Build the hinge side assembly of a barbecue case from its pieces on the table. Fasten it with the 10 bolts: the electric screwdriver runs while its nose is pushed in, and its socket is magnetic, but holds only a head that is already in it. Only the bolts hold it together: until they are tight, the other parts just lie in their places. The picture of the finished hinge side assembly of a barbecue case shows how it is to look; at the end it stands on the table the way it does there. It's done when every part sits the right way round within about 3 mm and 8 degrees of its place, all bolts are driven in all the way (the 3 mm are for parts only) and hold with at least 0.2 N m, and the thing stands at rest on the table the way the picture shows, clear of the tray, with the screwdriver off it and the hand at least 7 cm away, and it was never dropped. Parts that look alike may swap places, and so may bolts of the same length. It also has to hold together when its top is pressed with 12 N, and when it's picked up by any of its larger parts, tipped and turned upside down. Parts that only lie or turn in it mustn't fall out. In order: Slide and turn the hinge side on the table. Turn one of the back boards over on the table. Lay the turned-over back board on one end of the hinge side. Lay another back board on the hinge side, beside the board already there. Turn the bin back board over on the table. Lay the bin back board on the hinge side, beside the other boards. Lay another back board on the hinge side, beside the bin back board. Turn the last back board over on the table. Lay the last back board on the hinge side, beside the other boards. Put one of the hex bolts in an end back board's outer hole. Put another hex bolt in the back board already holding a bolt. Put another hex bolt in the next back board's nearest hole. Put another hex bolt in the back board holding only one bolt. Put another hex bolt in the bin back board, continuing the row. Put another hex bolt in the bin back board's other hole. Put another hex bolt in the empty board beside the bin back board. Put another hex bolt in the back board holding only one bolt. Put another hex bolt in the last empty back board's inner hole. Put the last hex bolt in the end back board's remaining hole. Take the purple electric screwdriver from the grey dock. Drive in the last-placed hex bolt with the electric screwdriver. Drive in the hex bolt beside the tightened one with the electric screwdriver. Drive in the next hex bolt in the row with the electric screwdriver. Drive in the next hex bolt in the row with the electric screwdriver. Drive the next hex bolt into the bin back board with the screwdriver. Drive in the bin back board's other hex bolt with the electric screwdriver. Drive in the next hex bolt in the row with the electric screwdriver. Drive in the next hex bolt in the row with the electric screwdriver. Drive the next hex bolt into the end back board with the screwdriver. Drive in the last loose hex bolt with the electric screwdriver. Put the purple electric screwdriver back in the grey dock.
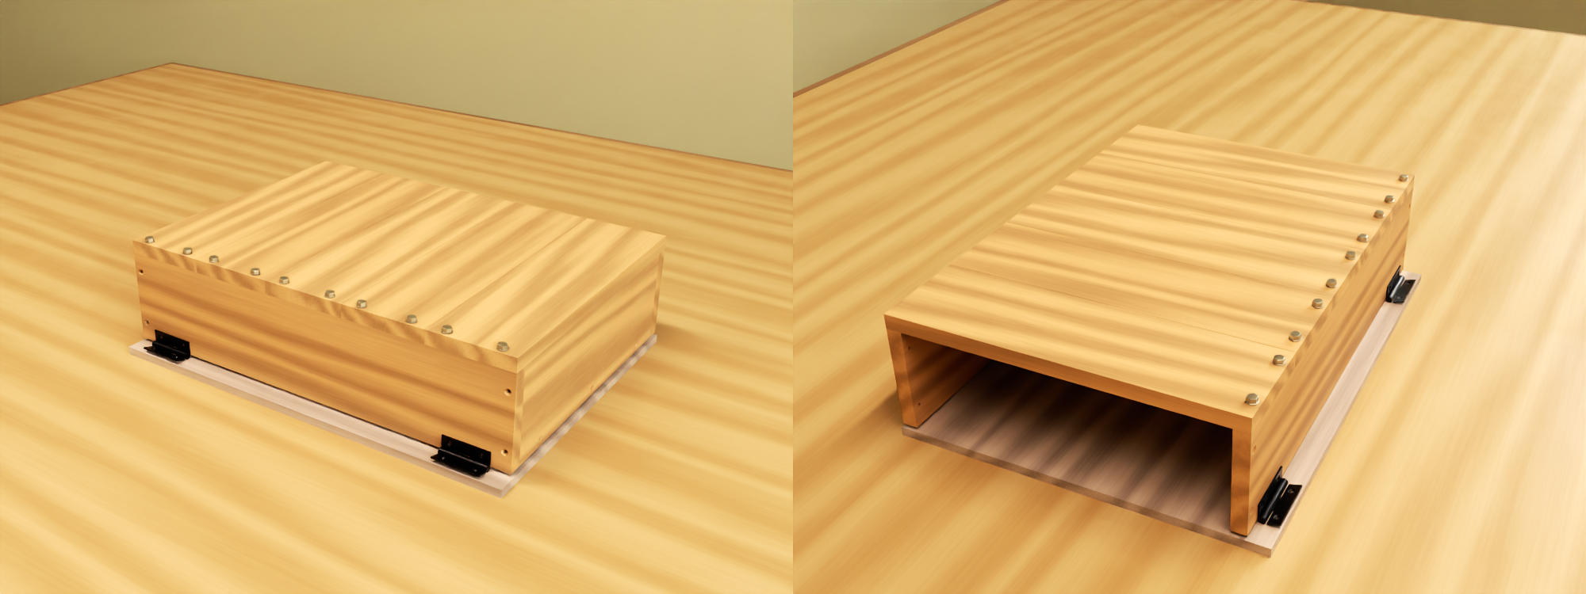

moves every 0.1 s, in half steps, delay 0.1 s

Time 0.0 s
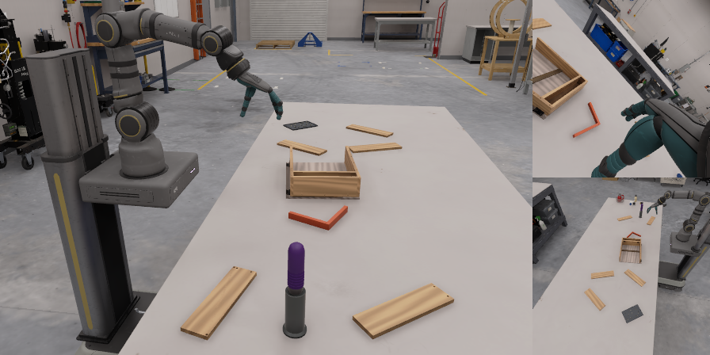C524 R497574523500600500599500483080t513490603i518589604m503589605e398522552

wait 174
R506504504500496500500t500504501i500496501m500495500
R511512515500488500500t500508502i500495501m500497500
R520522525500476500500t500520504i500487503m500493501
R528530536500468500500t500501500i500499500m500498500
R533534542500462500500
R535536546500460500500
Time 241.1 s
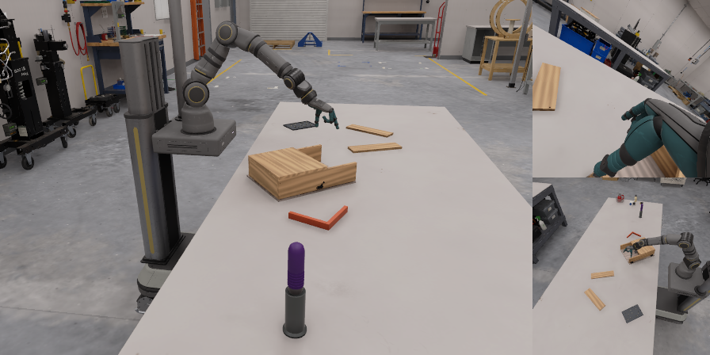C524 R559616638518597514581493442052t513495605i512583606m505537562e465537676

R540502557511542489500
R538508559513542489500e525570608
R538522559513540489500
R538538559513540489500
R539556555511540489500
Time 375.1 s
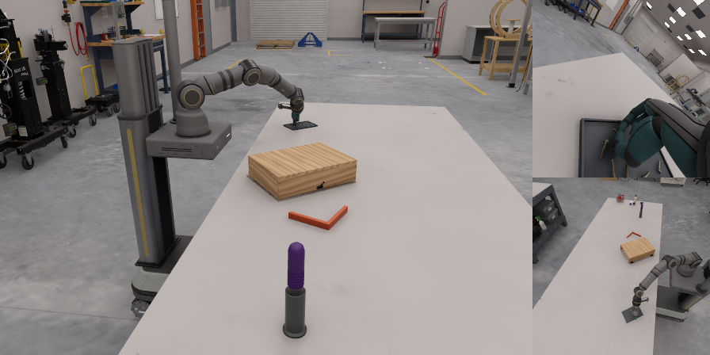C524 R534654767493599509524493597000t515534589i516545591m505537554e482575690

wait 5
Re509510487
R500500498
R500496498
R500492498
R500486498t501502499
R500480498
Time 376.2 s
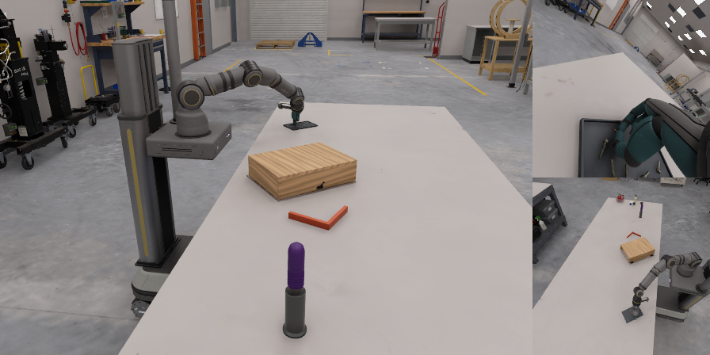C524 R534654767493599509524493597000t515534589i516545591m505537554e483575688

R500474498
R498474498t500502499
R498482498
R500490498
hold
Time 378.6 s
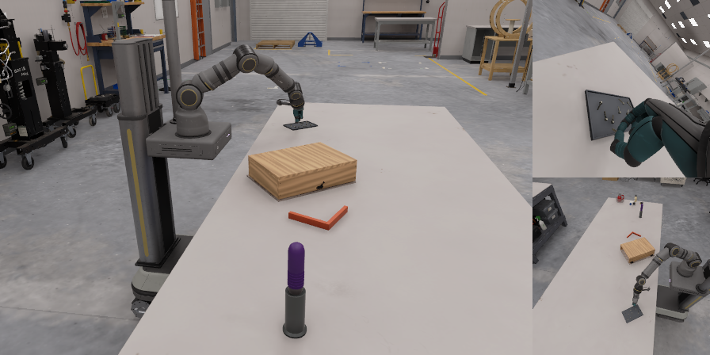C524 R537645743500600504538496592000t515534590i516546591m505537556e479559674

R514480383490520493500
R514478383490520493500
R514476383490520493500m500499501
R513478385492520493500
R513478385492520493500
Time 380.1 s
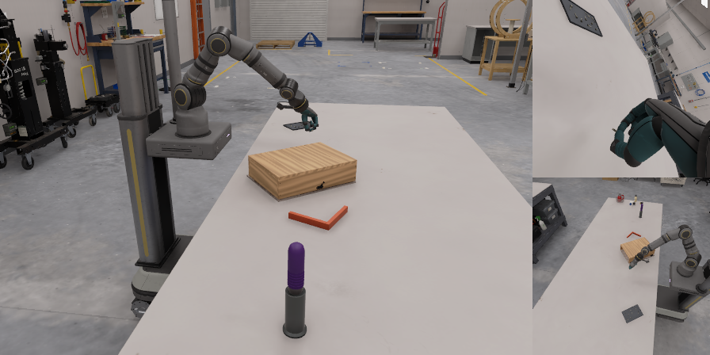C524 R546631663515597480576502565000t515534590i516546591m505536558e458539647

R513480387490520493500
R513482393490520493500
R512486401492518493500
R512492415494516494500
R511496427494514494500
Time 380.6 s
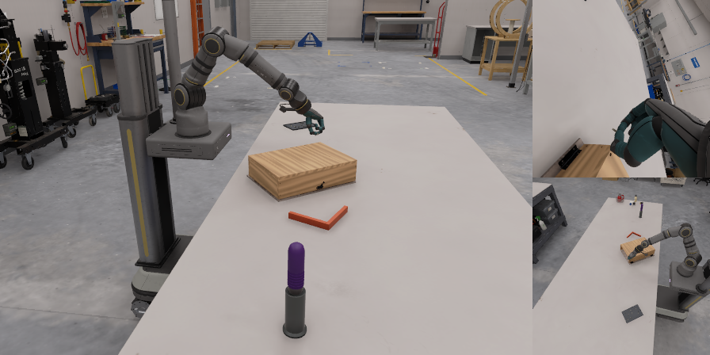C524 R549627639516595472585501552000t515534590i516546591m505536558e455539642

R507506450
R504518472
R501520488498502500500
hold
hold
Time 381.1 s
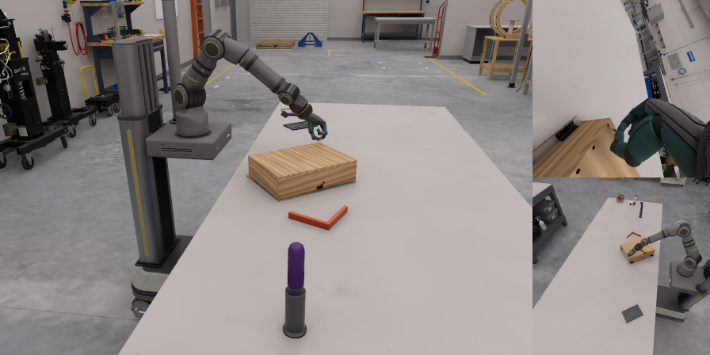C524 R550630630517593469588501548000t515534590i516546591m505536558e456542639

hold
R500500500
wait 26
R500502502502500500500
R504504506m500500501
R503506508504498502500
R504506506t499500500
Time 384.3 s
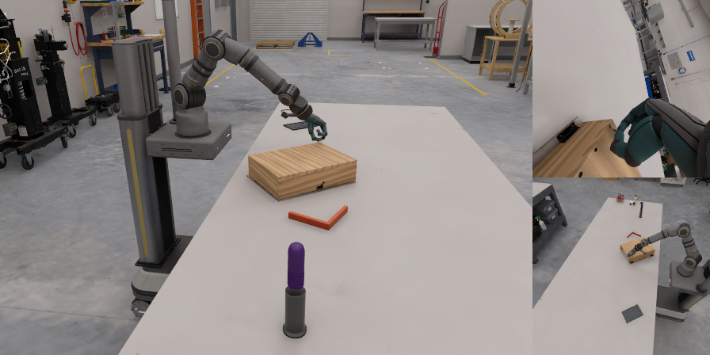C524 R550631631516594469588500548000t515534590i516546591m505536558e456542639

R500506502
Rm500500501
R500502500
R500502500
R500502500
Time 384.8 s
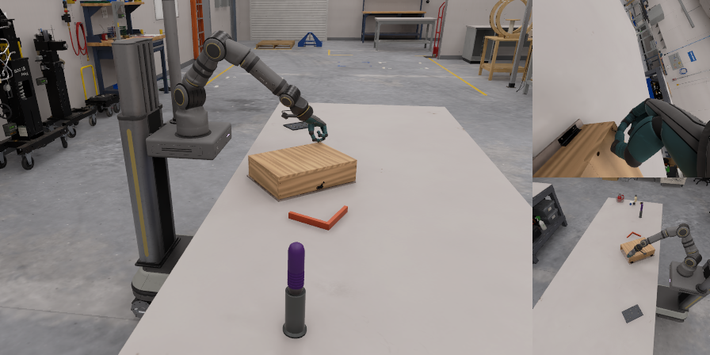C524 R550632631516594470587501548000t514534590i516545591m505536559e457543638

R498502500t501500500
hold
hold
R500500502498500498500m500500501
R500500502494500496500
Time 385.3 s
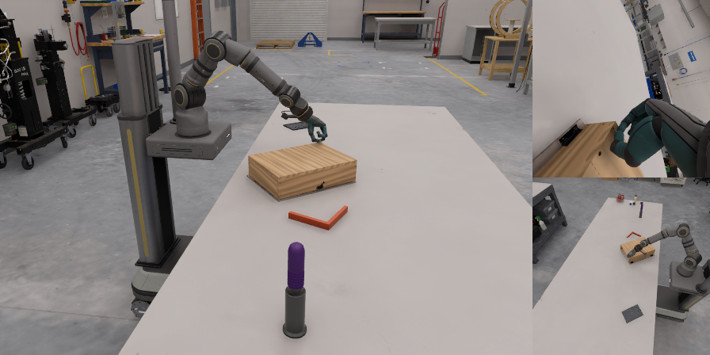C524 R550632631516594470588501548000t515534590i516545591m505536559e457543638

R500500502490500493500
R500498502486500493500
R498498502483500491500
R498498502479500489500
R498500502477500486500
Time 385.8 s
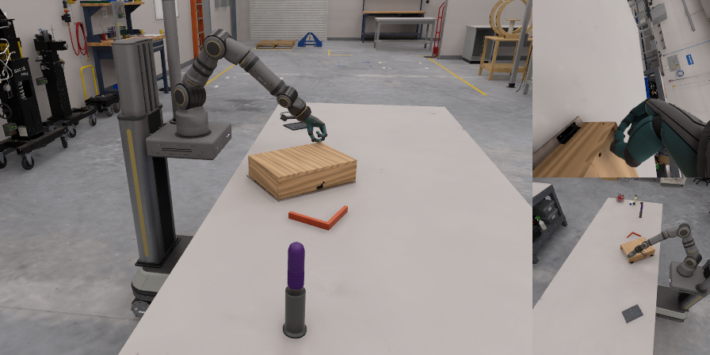C524 R550632631521590461588500548000t515534590i516545591m506536560e457541640

R498498504475500486500
R498500504475502486500e504490524
R498498502475502486500
R498500500475500486500
R498502502475500486500
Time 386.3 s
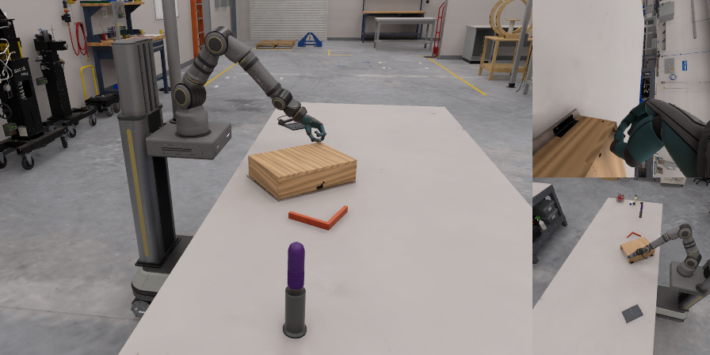C524 R550632632530578445588500548000t515534590i516545591m506536560e457539646

R498502504477500486500
R498502502477500486500
R498500502477500486500
R498500502475500486500
R498500502475500486500
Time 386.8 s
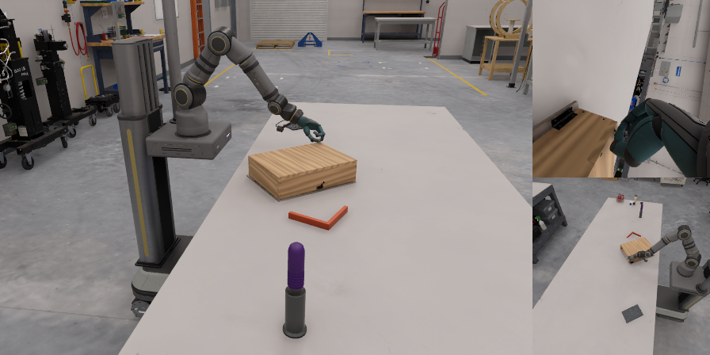C524 R550632632537563432588500548000t515534590i516545591m506536560e459539649

R500502502475500486500
R500502502477500486500
R498502502479500489500
R498502502481500489500
R498502502483500491500
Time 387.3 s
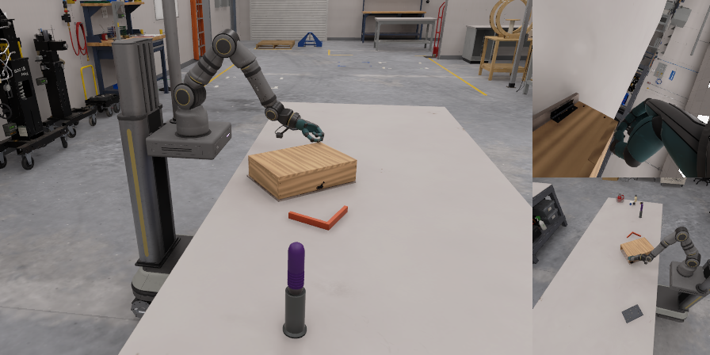C524 R550631632543545422588500548000t515534590i516545591m506536560e463542651

R500502502487500491500
R500502500490500493500
hold
R500500500
hold
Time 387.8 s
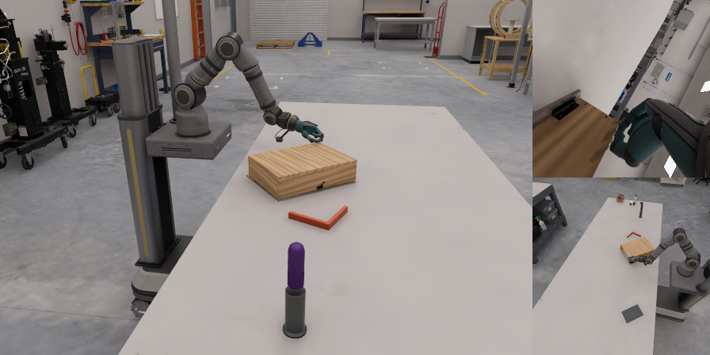C524 R550632632545536418588500548000t515534590i516545591m506536560e466544651

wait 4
Ri500501500
Rt500499500m500501501
Rt500495501i500504501m500500502
Rt499494501i499506501
Ri499505500m500500502
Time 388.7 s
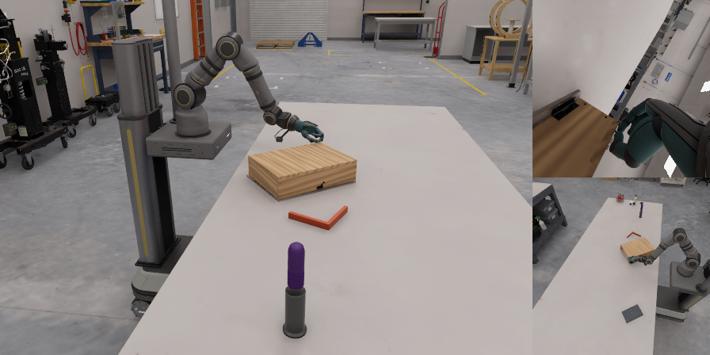C524 R550632632545536418588500548000t515532590i516547592m506536561e466544651

Rt500497500
hold
hold
R498498502502500502500
R493492510508500505500
R491488513517500509500
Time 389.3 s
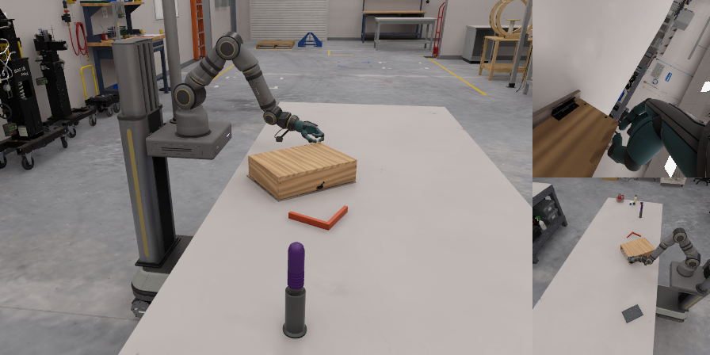C524 R550632632545537418588500548003t515528590i515551591m506536563e466544651

R495484510525500514500
R500484502531500518500
R502482496533500520500
R502482496535500520500
R502482494535500518500
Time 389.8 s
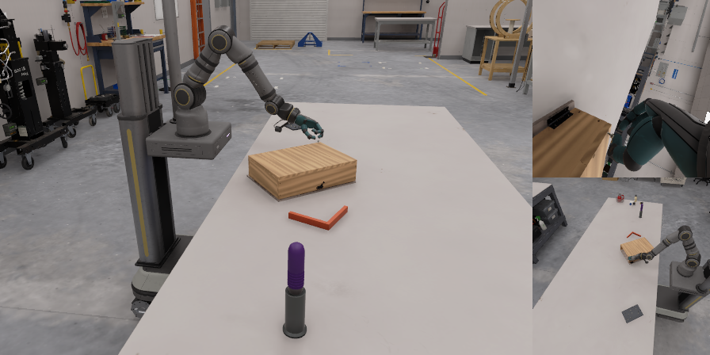C524 R549629634539558428588500548003t515528590i515551591m506536563e459538652

R502484496533500518500
R502486496529500518500
R502488496523500514500
hold
R500496498506500502500
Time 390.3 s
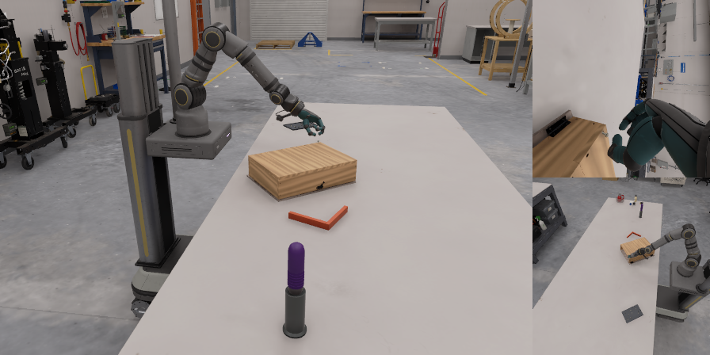C524 R549626634530577444588500548003t515528590i515551591m506536563e454536650

hold
hold
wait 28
R499502508502500502500
R498504530506500504500
R496508558510500507500
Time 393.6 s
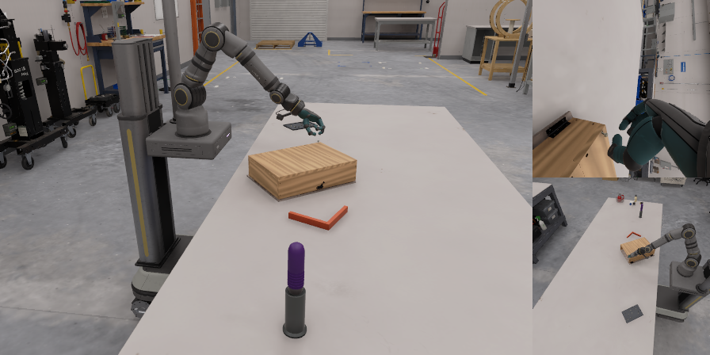C524 R549626635530578445588500548003t515528590i515551591m506536563e454536650

R493510584513498509500
R490512600517498509500
R489512610519498511500
R487516613519498511500
R489516614517498511500
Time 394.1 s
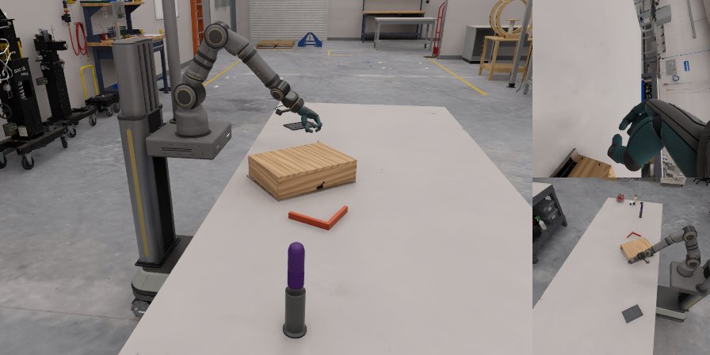C524 R547629653525585454587501549003t515528590i515551591m506536563e455535659

R487518611517500511500
R487516613519498511500
R487516613519498511500
R489514614519498511500
R489514614519498511500
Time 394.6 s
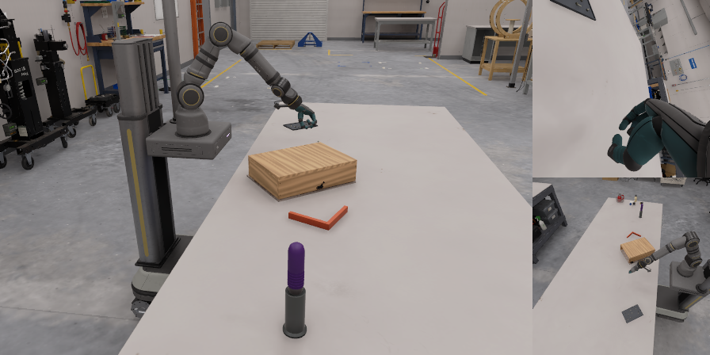C524 R544633679518593467587501550003t515528590i515551591m506536563e456536674

R487514613519498511500e496520568
R487514613519498511500
R487514613517498511500
R489514614517498511500
R487516611519498511500
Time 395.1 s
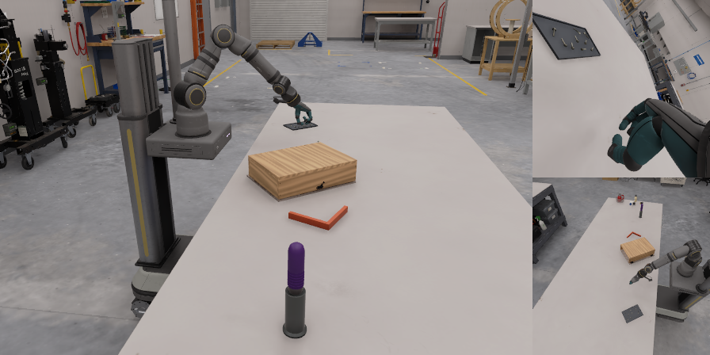C524 R541636706510598481586501551003t515528590i515551591m506536563e456540689

R487516611519498511500
R487514611519498511500
R487514609519498511500
R487514605519498509500
R490516598517500509500
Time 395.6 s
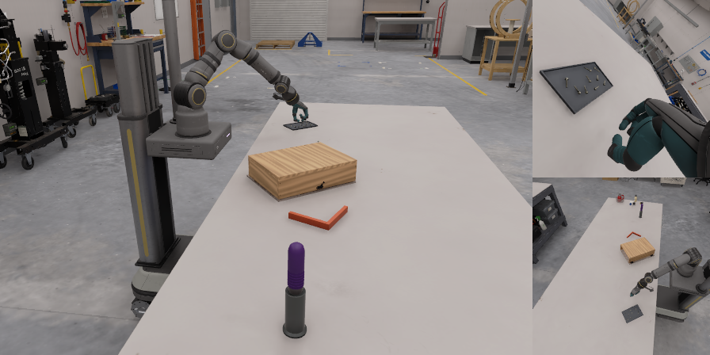C524 R538640732501600495585502553003t515528590i515551591m506536563e456547699

R490520590515500509500
R491526572514500507500
R495534546e515530517
R499534522
R501522508502498500500
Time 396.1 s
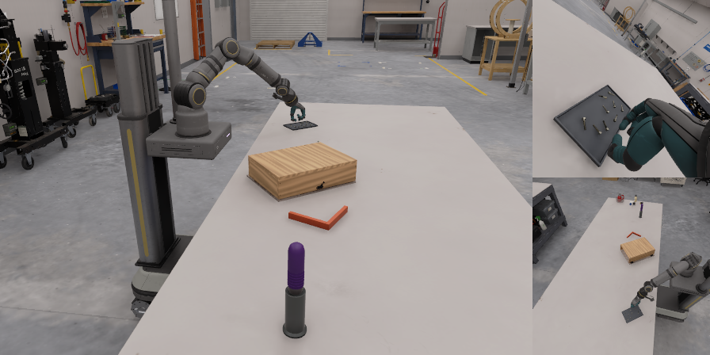C524 R536645751495600506585501553003t515528590i515552591m506536563e459554705

R500508500
R500500498502500500500
hold
hold
hold
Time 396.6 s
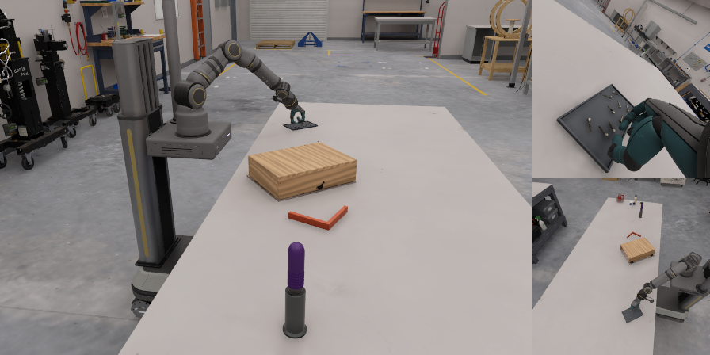C524 R536648752495600507585500553003t515528590i515551591m506536563e460556706

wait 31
R500500500t500501500i500498500
R493508508t500503499i500498499m500500499
R489518515t501506498i501496498m500500497
R487524517500502500500t500501500i500499500m499500500
R491524513t500499501i500500501m500500501
R496516506
